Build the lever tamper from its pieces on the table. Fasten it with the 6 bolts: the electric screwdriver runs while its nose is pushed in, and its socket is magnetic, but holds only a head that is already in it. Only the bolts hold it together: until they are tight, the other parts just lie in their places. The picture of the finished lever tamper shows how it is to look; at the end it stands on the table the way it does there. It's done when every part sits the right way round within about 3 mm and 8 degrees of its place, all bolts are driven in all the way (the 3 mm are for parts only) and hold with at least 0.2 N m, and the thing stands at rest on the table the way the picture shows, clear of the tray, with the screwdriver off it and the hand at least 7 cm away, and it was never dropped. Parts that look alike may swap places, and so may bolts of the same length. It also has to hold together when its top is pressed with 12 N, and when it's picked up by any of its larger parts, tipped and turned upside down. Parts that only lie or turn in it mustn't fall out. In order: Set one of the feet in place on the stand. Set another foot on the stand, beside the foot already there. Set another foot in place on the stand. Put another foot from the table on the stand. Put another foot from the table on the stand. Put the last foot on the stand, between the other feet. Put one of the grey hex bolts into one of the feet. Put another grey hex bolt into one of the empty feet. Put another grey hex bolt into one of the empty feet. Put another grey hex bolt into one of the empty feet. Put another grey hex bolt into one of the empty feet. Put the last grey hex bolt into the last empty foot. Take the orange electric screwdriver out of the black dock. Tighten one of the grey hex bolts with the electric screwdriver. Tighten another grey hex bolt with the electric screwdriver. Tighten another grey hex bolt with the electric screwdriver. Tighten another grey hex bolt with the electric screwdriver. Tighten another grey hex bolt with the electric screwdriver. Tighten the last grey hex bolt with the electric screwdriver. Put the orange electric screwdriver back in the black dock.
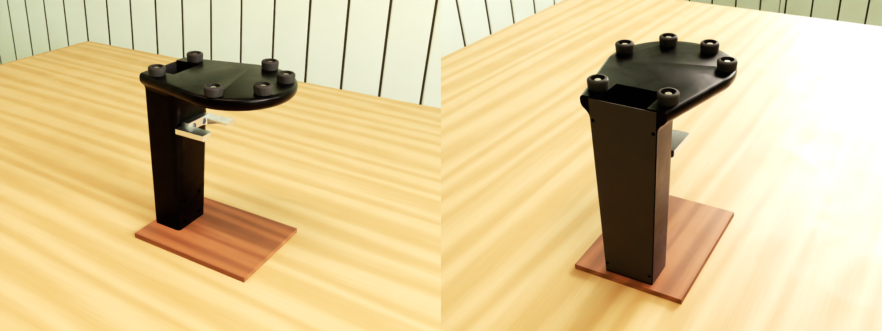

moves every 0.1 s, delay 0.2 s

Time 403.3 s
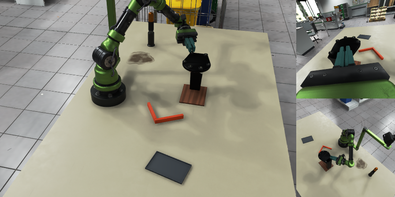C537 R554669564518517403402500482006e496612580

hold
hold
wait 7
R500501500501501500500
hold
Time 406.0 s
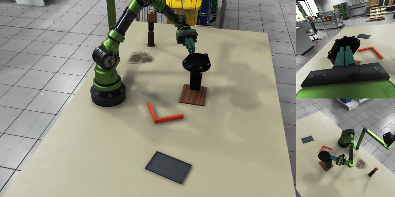C537 R554669564516518403401500483019e496612580

hold
hold
hold
hold
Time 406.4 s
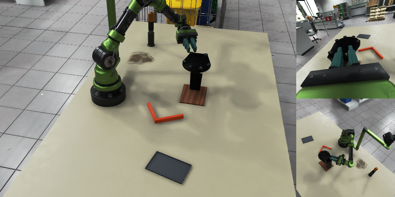C537 R554669564516518403401500483020e496612580

hold
hold
hold
hold
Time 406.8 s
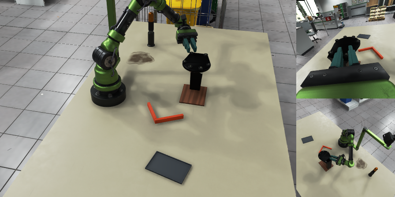C537 R554669564516518403401500483020e496612580

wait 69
R500499500
R500498500
R500496501
R499492502501500500500
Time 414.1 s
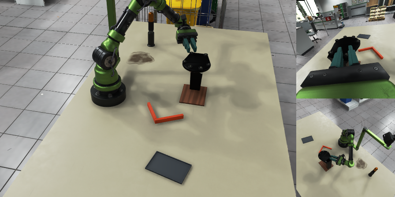C537 R554669564516518403401500484020e496612580

R497487505503499501500
R493487514508499502500
R488490525514498502508
R484492535519498503500
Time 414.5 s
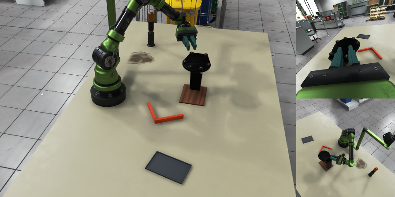C537 R553665566517521404402499483020e493609579

R482492541522498504516e488489490
R481495546524498505500
R481497548524498505507
R481499550524497505500
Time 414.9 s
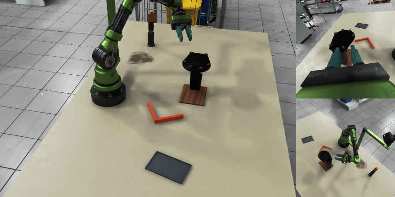C537 R546661582518549415402500479036e487605575

R481499550524497505508
R480498549523498505500
R480498548522498505507
R480499548522498506500
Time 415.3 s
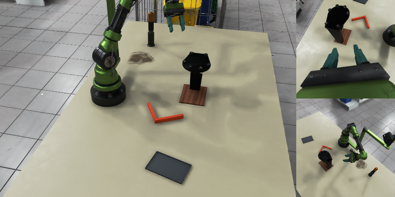C537 R537660603515577438403500475051e485603575

R480500550522498506500
R481501551522498506500
R482501553521499506500
R482501553521499506500
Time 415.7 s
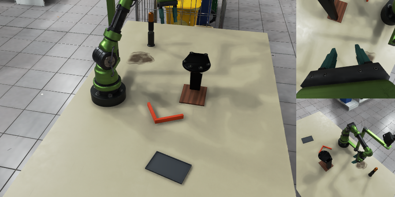C537 R528660625509594467404499472058e486604575

R481502554520499505505
R481502553519499505500
R482503552519500505500
R483504552518500505497
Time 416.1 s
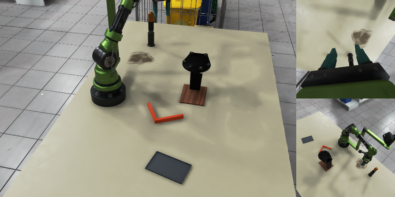C537 R519660648501600496405500470059e488606579

R483504552517500505500
R485504550515501505500
R488506546513502504507
R491508537510503503500
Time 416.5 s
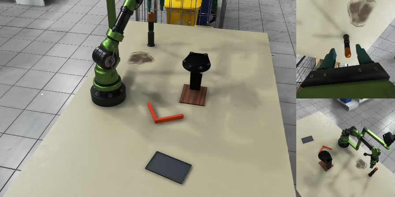C537 R511661670493597521405500470060e491611585

R493509528507503502500e506510509
R496509518505502500500
R498507511503501500500
R498504506
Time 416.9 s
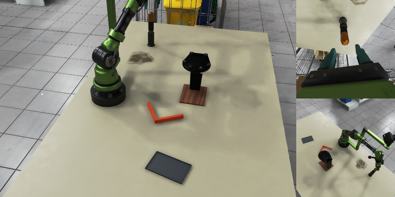C537 R506664684490593534404499473060e493616590

R499502502500501500500
hold
hold
hold
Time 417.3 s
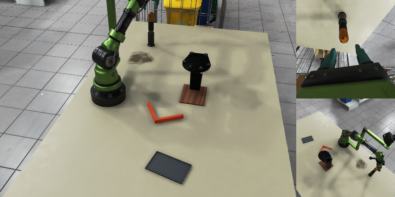C537 R506665686490593536403500474060e493616590

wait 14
R500502500500499500500
R500506500500497500500
R499514499500496500503
R499521499500495500500
